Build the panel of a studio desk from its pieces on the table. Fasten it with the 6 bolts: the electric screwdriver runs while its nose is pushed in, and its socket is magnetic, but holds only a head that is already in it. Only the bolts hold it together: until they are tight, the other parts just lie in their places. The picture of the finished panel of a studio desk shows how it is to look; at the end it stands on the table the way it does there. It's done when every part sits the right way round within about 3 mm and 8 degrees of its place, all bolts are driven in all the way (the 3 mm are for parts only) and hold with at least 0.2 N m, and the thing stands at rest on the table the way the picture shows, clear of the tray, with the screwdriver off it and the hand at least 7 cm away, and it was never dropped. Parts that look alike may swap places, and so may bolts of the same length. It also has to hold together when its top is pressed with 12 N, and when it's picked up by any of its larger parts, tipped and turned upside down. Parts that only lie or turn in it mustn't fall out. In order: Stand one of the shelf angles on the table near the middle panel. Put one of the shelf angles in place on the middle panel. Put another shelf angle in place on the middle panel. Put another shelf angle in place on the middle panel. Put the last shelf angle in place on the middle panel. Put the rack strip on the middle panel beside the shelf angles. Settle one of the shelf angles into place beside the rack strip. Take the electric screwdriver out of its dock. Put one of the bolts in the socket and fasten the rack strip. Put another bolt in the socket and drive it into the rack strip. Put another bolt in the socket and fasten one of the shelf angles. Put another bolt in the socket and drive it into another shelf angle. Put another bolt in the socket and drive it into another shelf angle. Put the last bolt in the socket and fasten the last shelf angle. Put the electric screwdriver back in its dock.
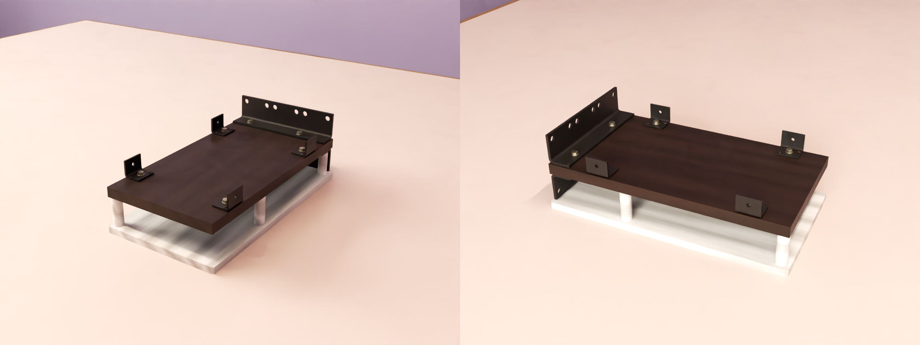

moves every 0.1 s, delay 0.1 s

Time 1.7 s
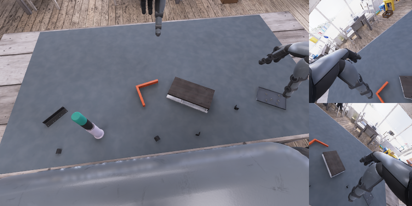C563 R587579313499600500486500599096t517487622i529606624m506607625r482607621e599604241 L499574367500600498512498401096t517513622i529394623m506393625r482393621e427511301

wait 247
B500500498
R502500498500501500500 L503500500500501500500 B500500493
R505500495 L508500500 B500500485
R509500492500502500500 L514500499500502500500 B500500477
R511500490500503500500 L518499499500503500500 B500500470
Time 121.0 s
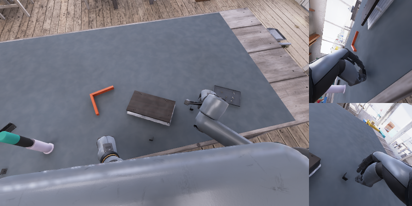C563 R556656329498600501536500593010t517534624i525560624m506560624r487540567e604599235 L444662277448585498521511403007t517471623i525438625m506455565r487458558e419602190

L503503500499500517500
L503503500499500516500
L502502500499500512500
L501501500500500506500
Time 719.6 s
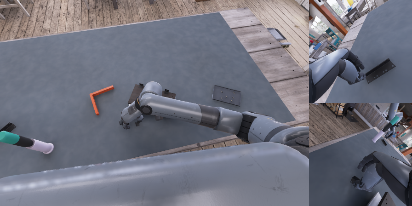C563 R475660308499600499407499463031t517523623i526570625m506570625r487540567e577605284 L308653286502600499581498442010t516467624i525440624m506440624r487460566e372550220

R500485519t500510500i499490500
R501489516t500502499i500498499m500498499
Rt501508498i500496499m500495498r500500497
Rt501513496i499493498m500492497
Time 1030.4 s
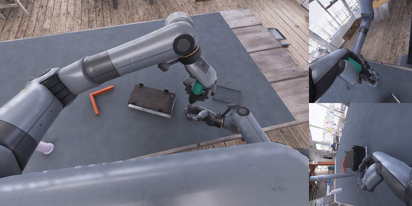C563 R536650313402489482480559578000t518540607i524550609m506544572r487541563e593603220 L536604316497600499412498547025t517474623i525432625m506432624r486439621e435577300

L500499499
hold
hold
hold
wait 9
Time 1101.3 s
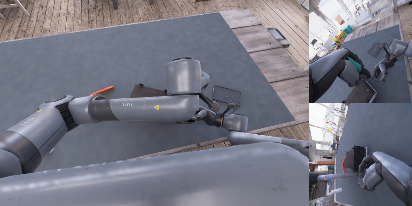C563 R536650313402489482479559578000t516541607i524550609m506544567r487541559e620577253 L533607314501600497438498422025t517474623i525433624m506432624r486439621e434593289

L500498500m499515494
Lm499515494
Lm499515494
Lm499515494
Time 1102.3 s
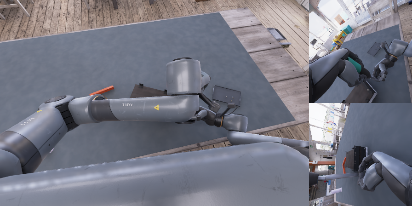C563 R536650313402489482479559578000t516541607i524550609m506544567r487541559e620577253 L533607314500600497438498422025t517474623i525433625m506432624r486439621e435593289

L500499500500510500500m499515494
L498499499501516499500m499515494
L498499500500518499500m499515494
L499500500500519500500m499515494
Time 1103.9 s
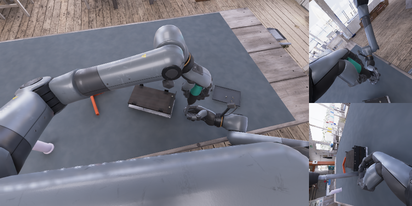C563 R536650313402489482479559578000t517540607i524550609m506544567r487541559e620577253 L534607316499600497401499515025t517474623i525433624m506432624r486439621e428580297

L499499500500518500500m499515494
L499499500500518500500m499515494
L500499500500518500500m499515494
L501499500500515501500m499515494
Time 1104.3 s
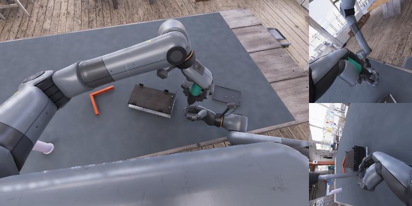C563 R536650313402489482479559578000t517540607i524550609m506544567r487541559e620577253 L535607316499600497408500538025t517474623i525433624m506432624r486439621e430578299

Lm499515494
L499500500500501500500m499515494
Lm499515494
Lm499515494
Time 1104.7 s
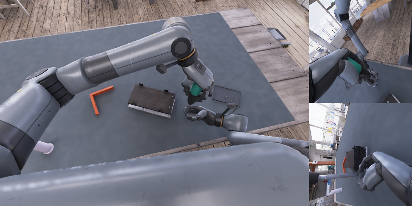C563 R536650313402489482479559578000t517540607i524550609m506544567r487541559e620577253 L535607316498600498412500547025t517474623i525433624m506432624r486439621e433577300

Lm499515494e503506497
Lm499515494
Lm499515494
L499499498502500500500m499515494
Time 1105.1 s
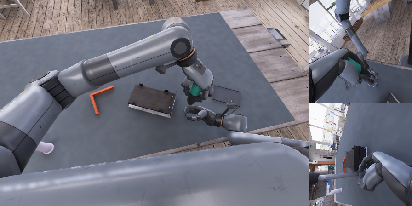C563 R536650313402489482479559578000t517540607i524550609m506544567r487541559e620577253 L535607316498600497412500547025t517474623i525433624m506432624r486439621e433579299

L499499494504500500500m499515494
L499499489507500500500m499515494
L499500488508500500500m499515494
L500500489507498500500m499515494
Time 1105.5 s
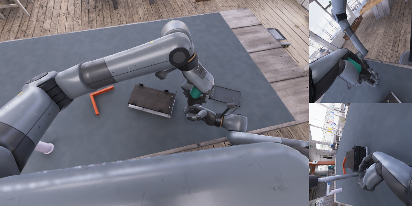C563 R536650313402489482479559578000t517540607i524550609m506544567r487541559e620577253 L535607313499600506412496547025t517474623i525433624m506432624r486439621e431579298

L501499493504491500500m499515494
L500499498501485499500m499515494
L499499500500482498500m499515494
L499500499500482498500m499515494
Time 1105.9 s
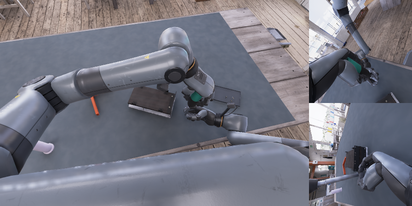C563 R536650313402489482479559578000t517540607i524550609m506544567r487541559e620577253 L534607311499600509404496529025t517474623i525433624m506432624r486439621e428582296

L500500499500482498500m499515494
L500499499500482498500m499515494
L500499499500482498500m499515494
L500500499500482498500m499515494
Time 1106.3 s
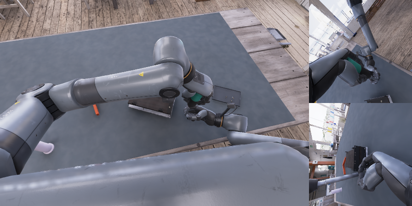C563 R536650313402489482479559578000t516540607i524550609m506544567r487541559e620577253 L534607311499600508400499501025t517474623i525433624m506432624r486439621e425586293

L501499500500482499500m499515494
L500499499500482498500m499515494
L500500498501482498500m499515494
L499500498501482498500m499515494
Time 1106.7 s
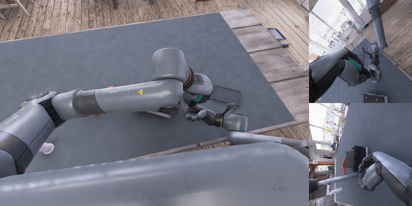C563 R536650313402489482479559578000t517540607i524550609m506544567r487541559e620577253 L533607311500600508404502474025t517474623i525433624m506432624r486439621e426590289

L500499499500482498500m499515494
L500499499500482498500m499515494
L500500499500482498500m499515494
L500500499500482498500m499515494
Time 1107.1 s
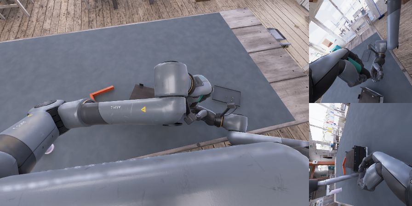C563 R536650313402489482479559578000t517540607i524550609m506544567r487541559e620577253 L533607310501600508415505448025t517474623i525433624m506432624r486439621e429595285

L502499500500482499500m499515494
L501500500500482499500m499515494
L500500500500482498500m499515494
L500499499500485498500m499515494
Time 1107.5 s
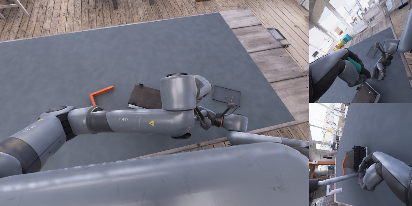C563 R536650313402489482479559578000t516540607i524550609m506544567r487541559e620577253 L533607310501600508432507427025t517474623i525433624m506432624r486439621e434599283

L500499499500492499500m499515494
Lt506461483m499515494
Lm499515494
L499500500500500500500m499515494
Lm499515494e504506494
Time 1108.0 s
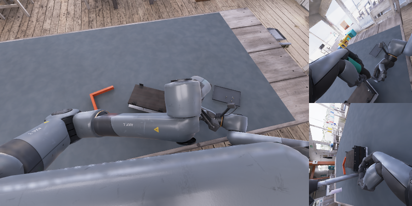C563 R536650313402489482479559578000t516540607i524550609m506544567r487541559e620577253 L533607309501600508438507422025t517474623i525433624m506432624r486439621e436600282

Lm499515494
Lm499515494
L500499500m499515494
Ri500497498m500501499 Lm499515494
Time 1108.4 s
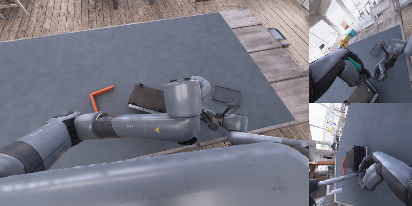C563 R536650313402489482479559578000t516540607i524550609m506544567r487541559e620577253 L533607309502600508438507422025t517474623i525433624m506432624r486439621e436601281

Rt501501500i500497499 Lm499515494
Rm500500501r500500501 Lm499515494
Ri500498499m500499502 Lm499515494
Rt501500500m500499503r500500502 Lm499515494
Rr500500502 Lm499515494
Rm500500502r500499502 Lm499515494
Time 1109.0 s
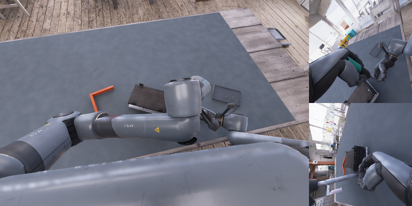C563 R536650313402489482479559578000t516540607i524550609m506544569r487541561e620577253 L533607309501600508438507422025t517474623i525433624m506432624r486439621e436601281

Ri500499499r500499502 L500496500m499515494
Rm500500502 L501492499m499515494
L501489499m499515494
Rr500500501 L500490500m499515494e501493508
R500501499 Lm499515494e497491510
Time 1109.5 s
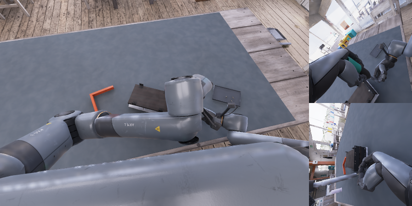C563 R536650313402489482479559578000t517540607i524550608m506544571r487540563e620577253 L533604309502600508438507422025t517474623i525433624m506432624r486439621e437600283

L499499500m499515494e496492508
R500500500 L500501499m499515494
Lm499515494
Lm499515494
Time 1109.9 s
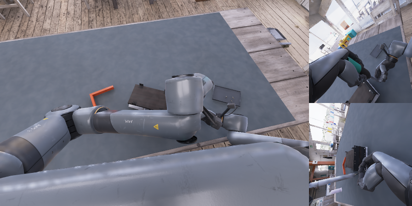C563 R536650313402489482479559578000t517540607i524550608m506544571r487540564e620577253 L533604309501600508438507422025t517474623i525433624m506432624r486439621e436598284

Lm499515494
Lm499515494
Lm499515494
Lm499515494
Lm499515494
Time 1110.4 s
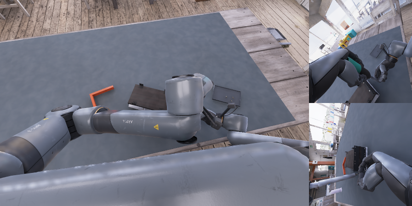C563 R536650313402489482479559578000t517540607i524550608m506544571r487540564e620577253 L533604309502600508438507422025t517474623i525433624m506432624r486439621e436598284

Lm499515494
Lm499515494
Lm499515494
Lm499515494
Lm499515494
Lm499515494
Lm499515494
Lm499515494
Lm499515494
Lm499515494
Lm499515494
Lm499515494
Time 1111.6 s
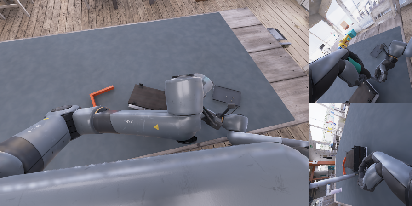C563 R536650313402489482479559578000t517540607i524550608m506544571r487540564e620577253 L533604309502600508438507422025t517474623i525433624m506432624r486439621e436598284

Lm499515494
Lm499515494
Lm499515494
Lm499515494
Lt507461483m499515494
Lm499515494
Lt506461483m499515494
Lm499514494
Lm499514494
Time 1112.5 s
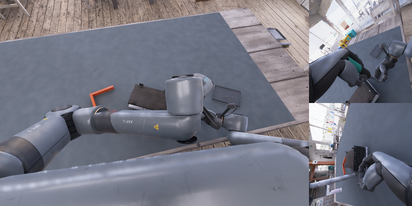C563 R536650313402489482479559578000t517540607i524550608m506544571r487540564e620577253 L533604309502600508438507422025t519474624i525433625m506432624r486439621e436598284

Lm499514494
Lm499514494
Lm499514494
Lt504461483m499514494
Lm499514495
Lm499514494
